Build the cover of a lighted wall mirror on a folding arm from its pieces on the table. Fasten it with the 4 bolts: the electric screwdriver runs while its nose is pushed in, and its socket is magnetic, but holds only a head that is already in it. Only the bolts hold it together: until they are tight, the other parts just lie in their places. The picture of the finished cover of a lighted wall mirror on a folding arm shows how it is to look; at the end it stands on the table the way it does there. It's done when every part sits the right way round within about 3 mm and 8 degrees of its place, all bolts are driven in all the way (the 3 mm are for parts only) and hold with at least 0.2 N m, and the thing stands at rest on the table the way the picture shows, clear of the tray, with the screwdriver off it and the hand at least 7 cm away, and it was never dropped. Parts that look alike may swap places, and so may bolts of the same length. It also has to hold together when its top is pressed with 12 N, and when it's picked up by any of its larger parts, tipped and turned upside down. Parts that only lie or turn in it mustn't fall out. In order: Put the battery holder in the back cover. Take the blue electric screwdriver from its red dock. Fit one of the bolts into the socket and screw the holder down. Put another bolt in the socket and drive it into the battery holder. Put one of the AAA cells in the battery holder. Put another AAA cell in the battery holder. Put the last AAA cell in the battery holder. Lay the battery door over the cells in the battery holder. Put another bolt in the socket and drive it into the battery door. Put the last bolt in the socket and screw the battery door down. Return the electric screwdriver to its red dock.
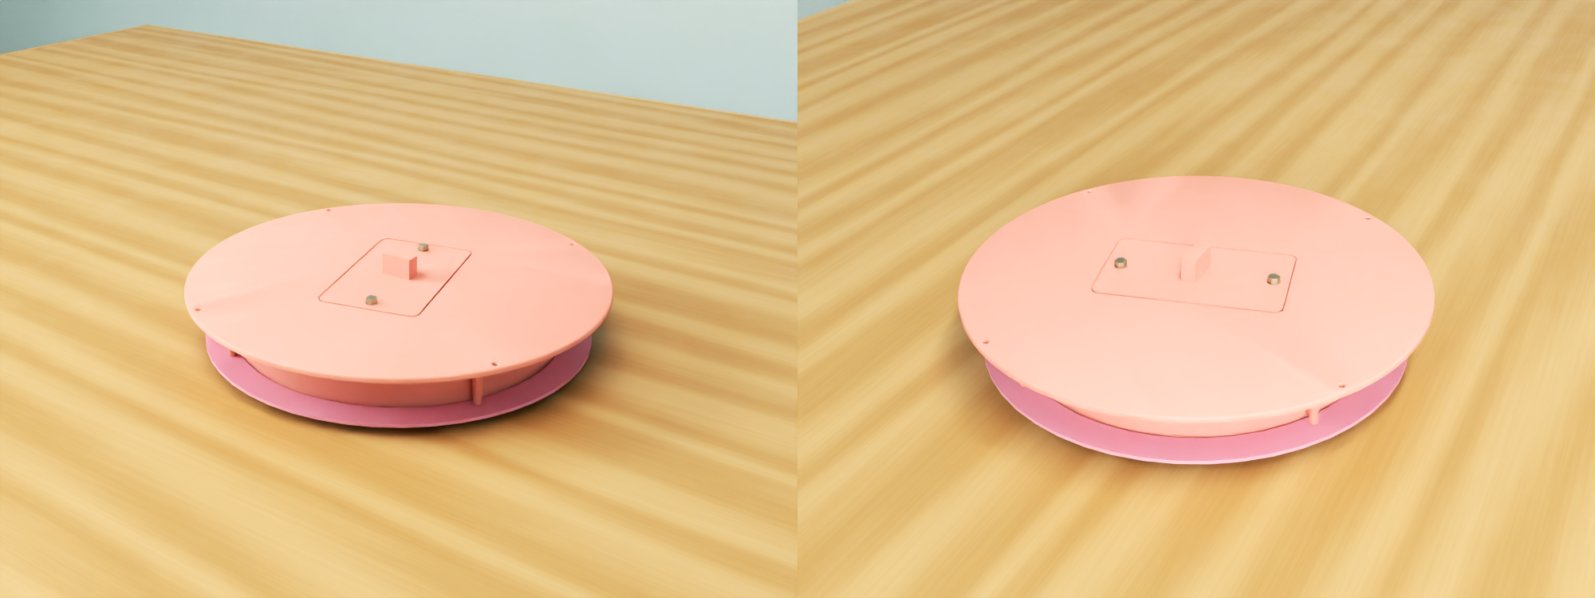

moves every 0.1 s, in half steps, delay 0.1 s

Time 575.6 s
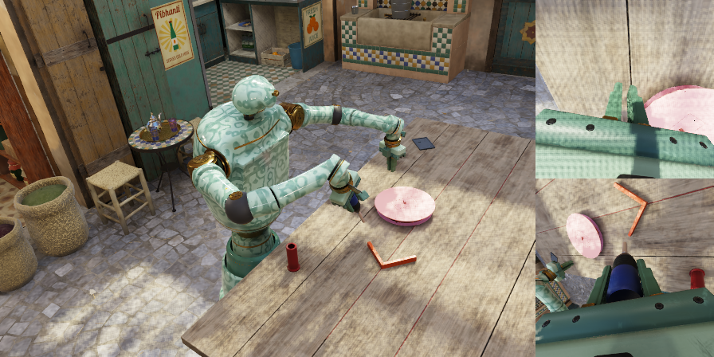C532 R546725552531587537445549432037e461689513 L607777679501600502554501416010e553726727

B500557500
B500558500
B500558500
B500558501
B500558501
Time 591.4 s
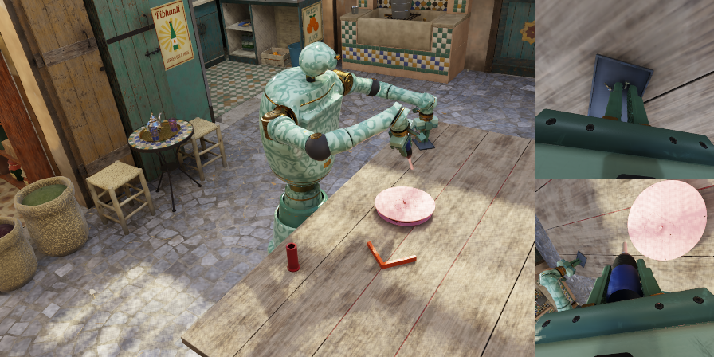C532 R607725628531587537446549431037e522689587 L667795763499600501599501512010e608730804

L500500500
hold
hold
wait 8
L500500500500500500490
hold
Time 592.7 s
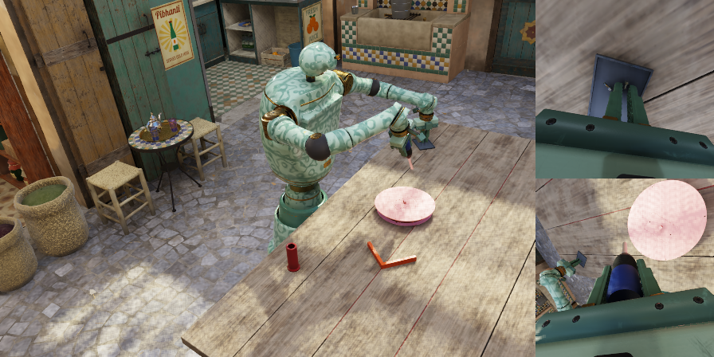C532 R607725628531587537446549431037e521689587 L668795763499600501599501512010e608730804

hold
hold
hold
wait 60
L498498502
L498492500
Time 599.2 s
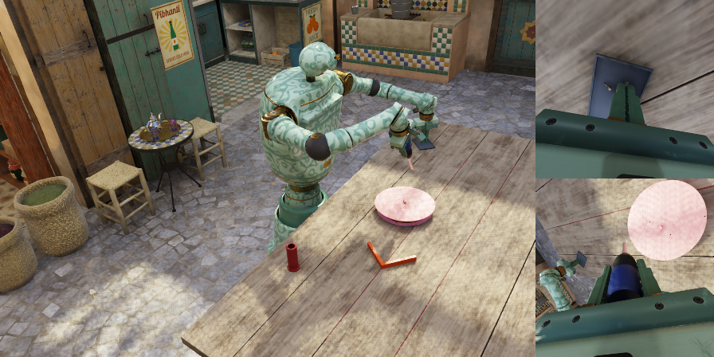C532 R607725628531587537446549431037e521689587 L668795763499600501599501512002e608730804

L498482498502498500500
L496468493504492499500
L493456485506484501500
L488446474509474502500
L484440463513464505500
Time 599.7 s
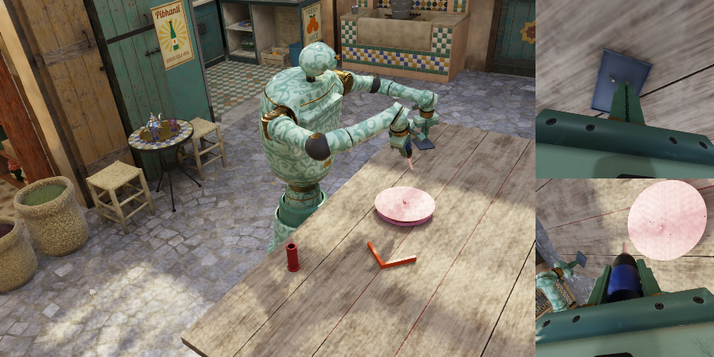C532 R607725628531587537446549431037e522689587 L667788762499600504598500519002e610725805

L477442450518456508500
L473450438519448510500
L468466427519444512500
L464480416519446514500
L461490410517446515500
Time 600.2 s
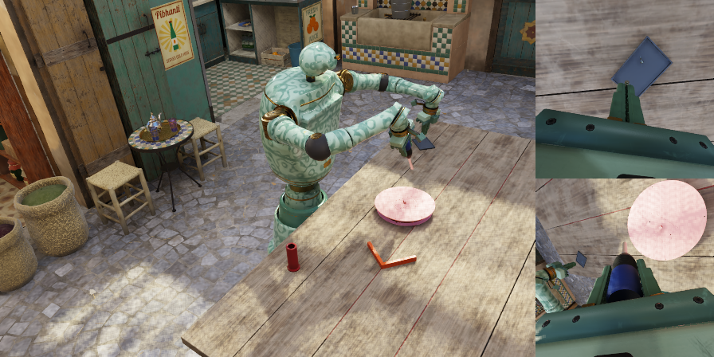C532 R607725628531587537446548431037e522689587 L661775747487598517581501558002e621722794

L458494409516446517500
L460494408512446518500
L462494408510448518500
L460494406508446519500
L457494403506444521500
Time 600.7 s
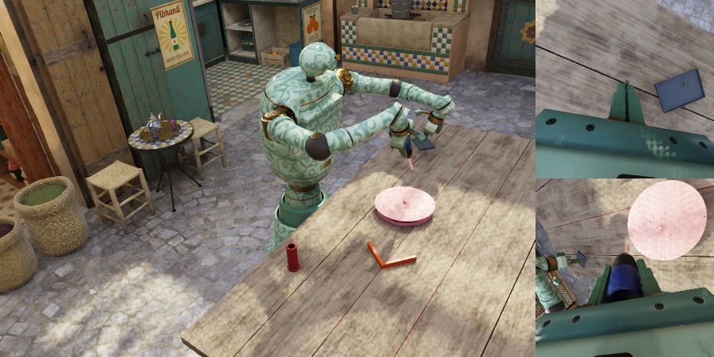C532 R607725628531587537446549431037e522689587 L650774722462591518543500590002e632723774

L459492402503444522500
L461492402501444522500
L460492398499444523500e498522460
L460494396496444521500
L464498399494446522500
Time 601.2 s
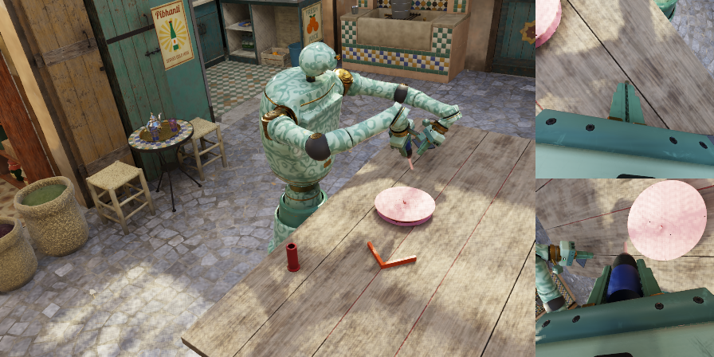C532 R607725628531587537446549431037e522689587 L640772695440580496493500600002e634724759

R498496498 L471496402492448520500e487536478
R497498495 L473494399490446519500
R496500489500502500500 L472494398488444519500
R495502487 L470496398485444517500
R495506487500502500500 L472496406484450513500
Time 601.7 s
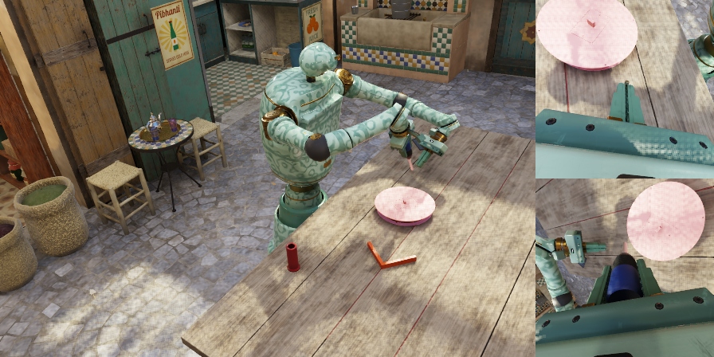C532 R606725626531587537445548432037e521689587 L631771668437567461446499584002e631733752

R499512494 L476492423486462509500
R502516502500502500500 L477488441489472506500
R505516505 L479490457495484503500
R506514507 L479490470
R504514507 L478492474
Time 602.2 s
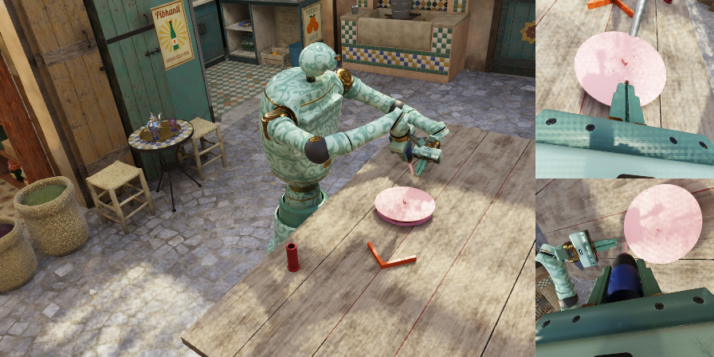C532 R607729625531588537444548432037e521691587 L624769648447557437423500564002e627740749

R504512507 L479492480
R501508506 L485494485
R500504502 L492496491
L497498496
hold
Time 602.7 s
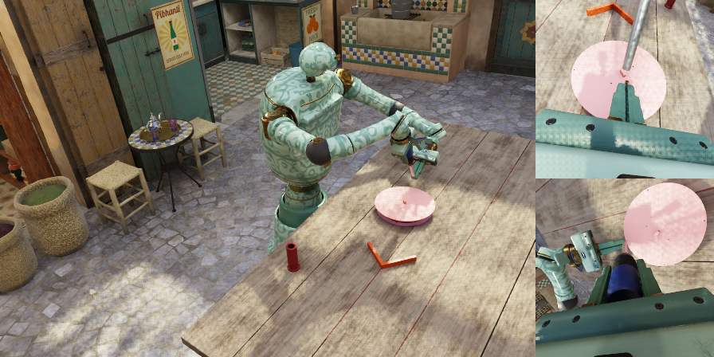C532 R608732626531588537444548432037e522693587 L620767643447557437423500564002e627740746

hold
hold
L498498500
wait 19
R499500504
R500502510
R501506512
R501508514
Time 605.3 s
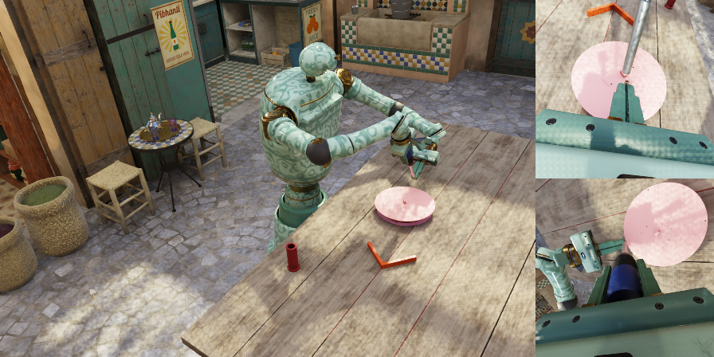C532 R608733627531588537444548432037e522694587 L620767643447557436423500564002e627740746

R501508512 L498498502
R501504506
R501502504
R499500504
R499502504
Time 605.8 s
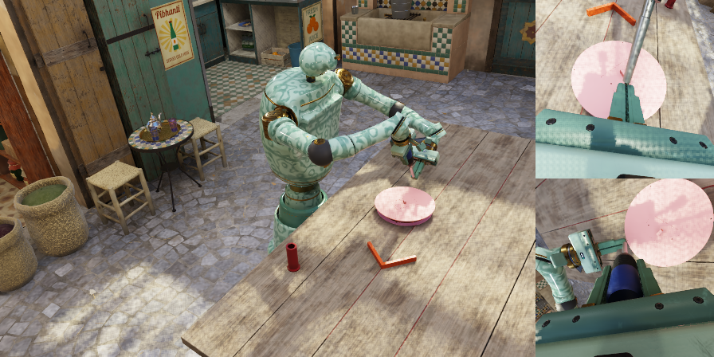C532 R609735629531588537444548432037e523695588 L620768643448557437423500564002e627740746

R498502502
R498504500
R500502500
R502502500
R502502502
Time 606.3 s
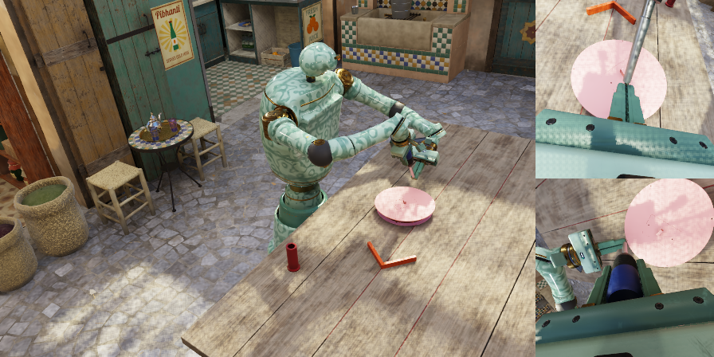C532 R609736629532587537445549432037e523695588 L620768643448557437423500564002e627740746

R501502504
R501502506
R502502508
R502506508
R501508506502500498500
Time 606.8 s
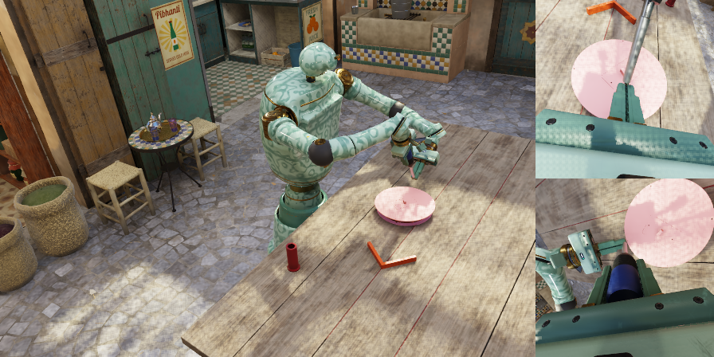C532 R609736629531588536444548432037e524695588 L620768643448557437423500564002e627740746

R501508506
R503506505
hold
R501504504
hold
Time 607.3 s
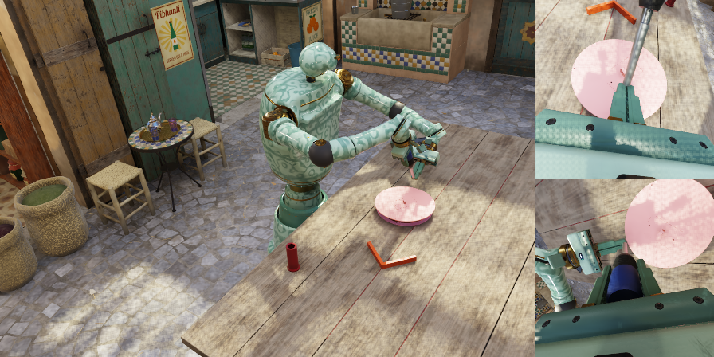C532 R610737630531587537445549432037e524696588 L620768643448557437423500564002e627740746

R498500502
R498496500
R498492500
R496490501
R496492501
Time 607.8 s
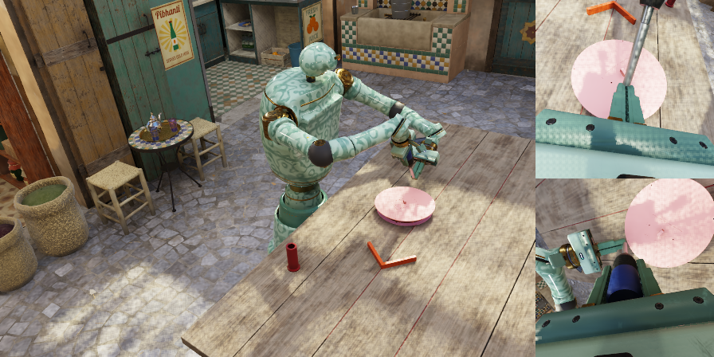C532 R609736630532587537445549432037e523695588 L620768643448557437423500564002e627740746

hold
L500498500
hold
hold
L498500500500500500509
hold
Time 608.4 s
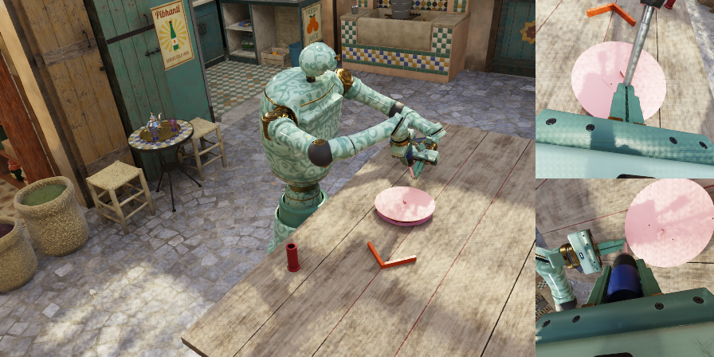C532 R609736630532587537445549432037e523695588 L620767643447557437423500564001e627740746

L500500500500498500509
L500498500500498500509
L498500500
L498500500500500498509
L498502500
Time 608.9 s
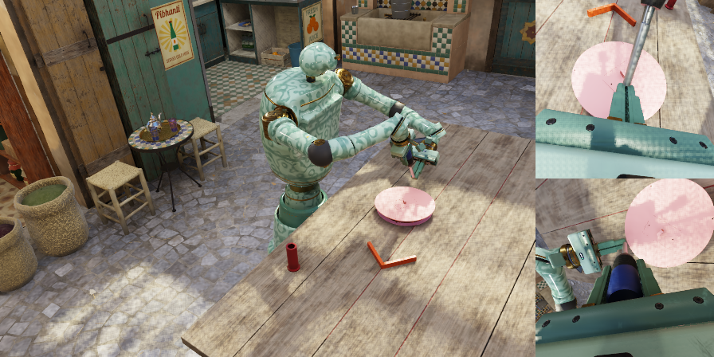C532 R609736629532588536444548432037e523695588 L620767643448556436423500563002e627740746

L500502502500500500500
hold
L500500500500500500509
hold
hold
hold
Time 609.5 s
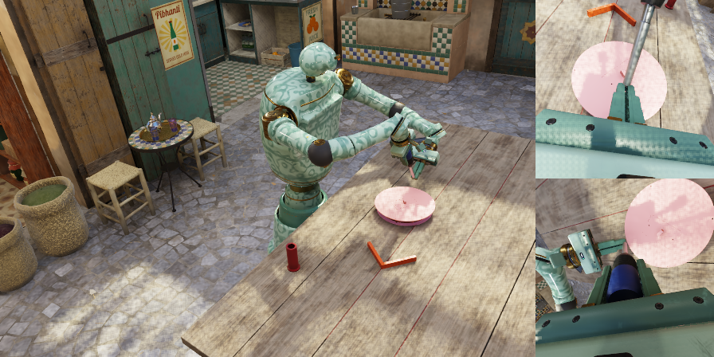C532 R609736630532588536444548432037e523695588 L620768643448556436423500564003e627740746

hold
L498498500
hold
L498496500
hold
L498498500500500500514
L498500500500500500507
L498500500500500500497
L498498500
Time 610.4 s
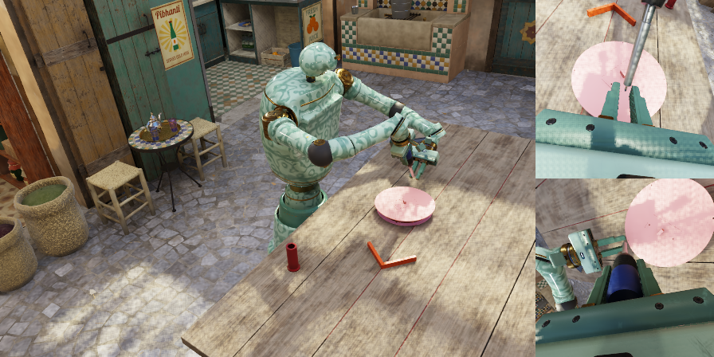C532 R609736630532587537445549433037e523695588 L620767643448557436423500564017e627740746

R498496500 L498498500500500500497
R498494498 L500496502
R495490495498500500500 L503494505
R490488492496500503500 L506490511
R484492493489500508500 L507488515
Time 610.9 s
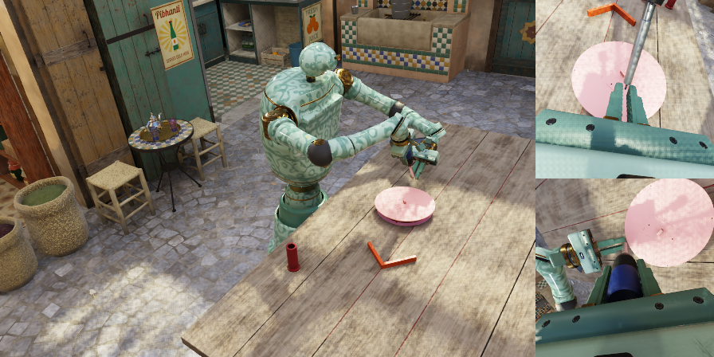C532 R609735629532588536444548432037e523695588 L620767643448557436423500564008e627740746

R476502491481500516500 L509492512
R470512492472500524500 L503504505
R465526491462500533500 L492520493
R466532493462500533500 L482534483
R472528494468500525500 L475542477
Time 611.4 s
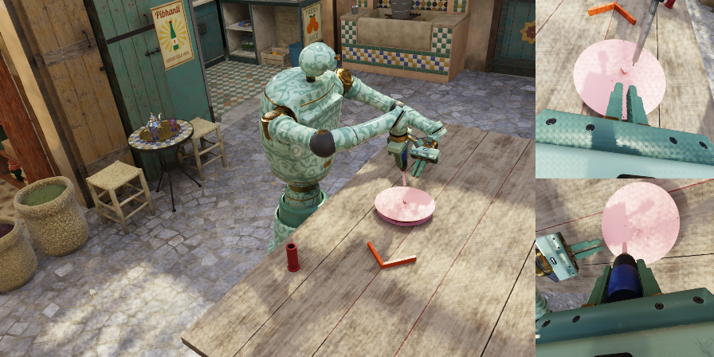C532 R602738626514598517438522425037e527686591 L621768644448557436423500564008e627740747

R481524496479500517500 L472546473
R488524501489500508500 L476546474
R495522503 L483540479
R498520502 L487532486
R500516500 L492520493
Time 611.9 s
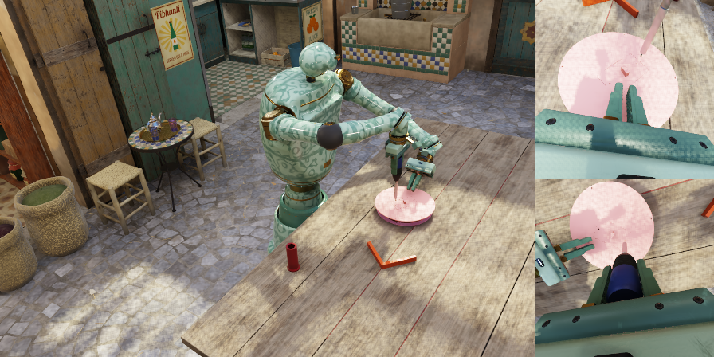C532 R598746626501600500436500423037e532684595 L615780638447557436423500564008e623746741

R500510500 L498510498
hold
R498498500 L500500502
hold
hold
hold
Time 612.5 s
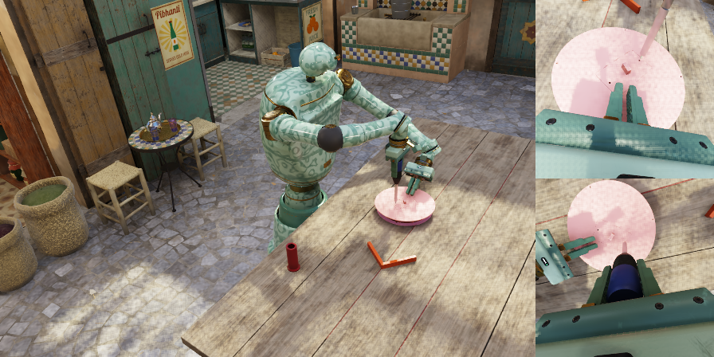C532 R598749625501600500436500423037e532686595 L615783637448557436423500564008e621747740

hold
hold
hold
hold
hold
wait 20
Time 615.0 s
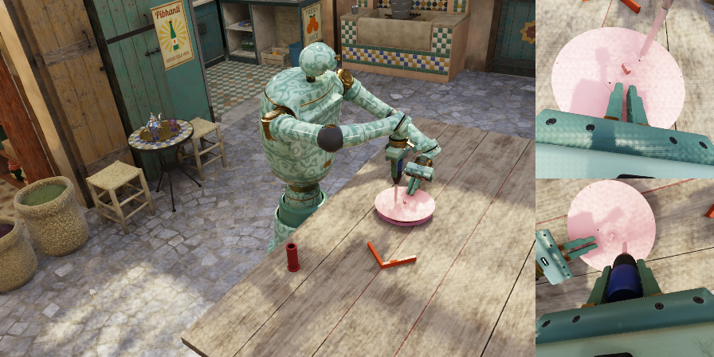C532 R598749625501600500436500423037e532686595 L615783637448557436423500564008e621747740

hold
hold
hold
hold
hold
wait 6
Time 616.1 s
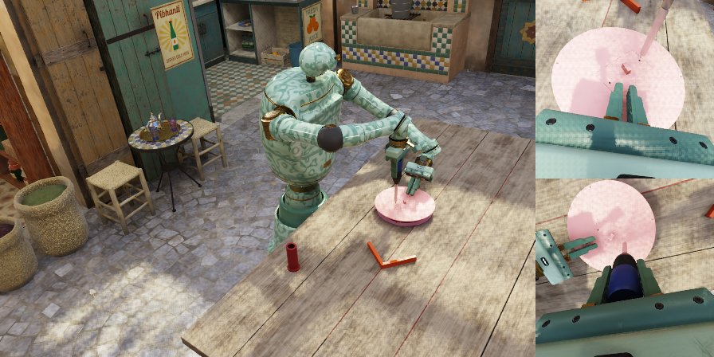C532 R598749625501600500436500423037e532686595 L615783637448557436423500564008e621747740

hold
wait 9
R498498500 L498500500
R498502500 L498502502
R500504500 L498506502
R500502500 L500506500
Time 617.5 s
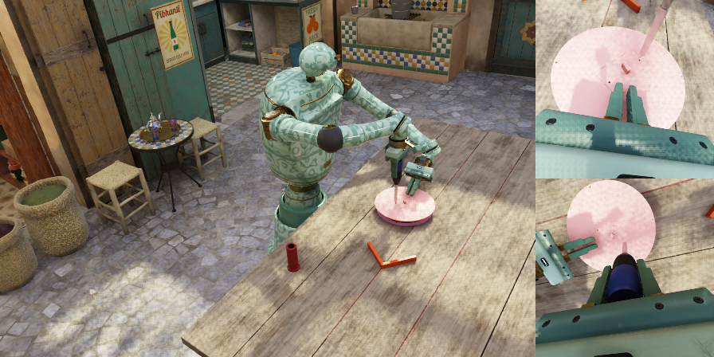C532 R598749625501600500436500423037e532686595 L615783637448557436423500564008e621747740

R498500500 L500504500
L500504502
L500504502
hold
hold
hold
